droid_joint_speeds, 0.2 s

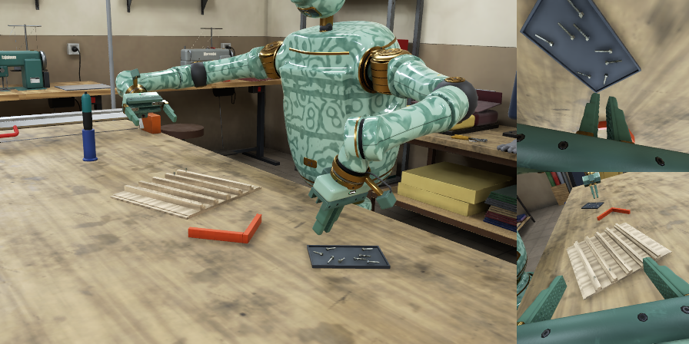R joints 75 65 -64 83 -62 90 -113, 534 -277 166, 0 92 -40, 100 0 0, 110. L joints 89 69 -83 69 -96 97 60, 531 463 66, 3 -43 -90, 100 6 0, 12. Torso joints 215. Base. Camera 1206 1175 439, -57 -78 -26, -81 58 2

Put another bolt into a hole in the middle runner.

[0.00, 0.00, 0.00, 0.00, 0.00, 0.00, 0.00, 0.00, -0.07, 0.00, 0.01, 0.01, 0.03, -0.09, 0.06, 0.90, 0.000, 0.000, 0.000, 0.00]
